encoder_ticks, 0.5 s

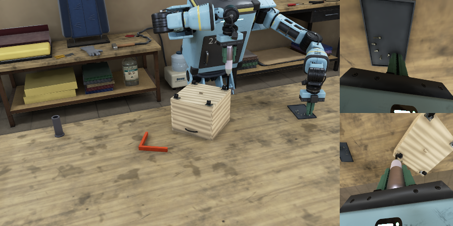R joints 127 35 -90 103 104 -96 67, 469 -145 1089, 0 0 -100, 3 -100 0, 32. L joints 84 36 -79 72 70 -78 -165, 569 269 776, 0 -1 -100, 36 93 0, 3. Torso joints 447. Base. Camera 1840 -810 1622, -85 23 -47, 28 96 -5
3495,2446,1024,3219,3231,960,2809,32,3008,2453,1155,2864,2848,1158,165,3,447,0,0,2048

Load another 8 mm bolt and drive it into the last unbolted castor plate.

3491,2447,1022,3220,3230,964,2809,0,3008,2453,1155,2863,2848,1157,165,0,446,0,0,2048
